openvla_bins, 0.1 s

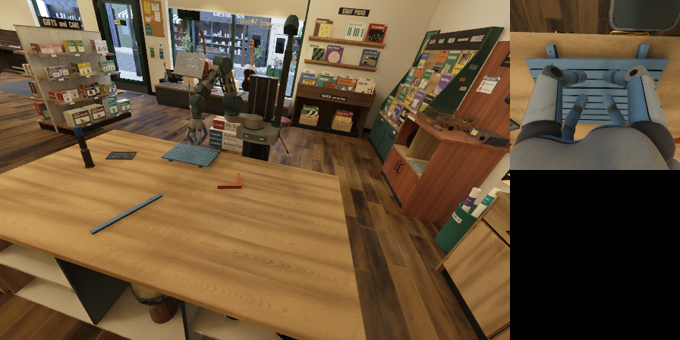R -392 -198 1442, -13 85 51, 53 49 -69, 46, tips 0 -33 158, 33 0 158, 0 32 157, -33 0 157. Base. Camera 695, 10 -85 -51

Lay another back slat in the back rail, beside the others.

128 127 124 128 128 128 73 128 128 128 128 128 128 128 128 128 128 128 128 128 128 128
